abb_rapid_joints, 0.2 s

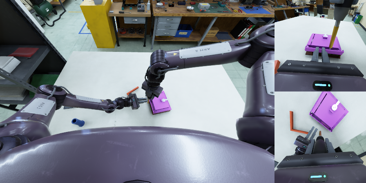R joints 100 28 -113 114 -69 1 29, 394 -81 222, -1 1 -100, -58 -82 0, 34. L joints 57 31 -124 86 27 11 -122, 425 -62 92, 27 -90 -33, -96 -28 -3, 10. Torso joints 824. Base. Head 0 60. Camera 123 1 757, 50 0 -87, 0 -100 0
T_ROB_R: MoveAbsJ [100.0,27.9,-112.7,113.7,-69.4,1.5,29.5], vmax, fine, tool0;
T_ROB_R: g_MoveTo 34.0;
T_ROB_L: MoveAbsJ [57.2,31.1,-123.9,85.6,26.8,10.5,-122.2], vmax, fine, tool0;
T_ROB_L: g_MoveTo 9.6;
Set_torso [823.5];
Set_base [0.0,0.0,0.0];
Set_head [0.0,60.0];

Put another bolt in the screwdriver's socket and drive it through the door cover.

T_ROB_R: MoveAbsJ [100.2,34.9,-115.4,121.5,-68.5,-2.3,30.3], vmax, fine, tool0;
T_ROB_R: g_MoveTo 0.0;
T_ROB_L: MoveAbsJ [64.4,25.6,-125.3,82.1,15.3,18.9,-120.5], vmax, fine, tool0;
T_ROB_L: g_MoveTo 9.8;
Set_torso [827.5];
Set_base [-0.1,0.0,0.0];
Set_head [0.0,60.1];
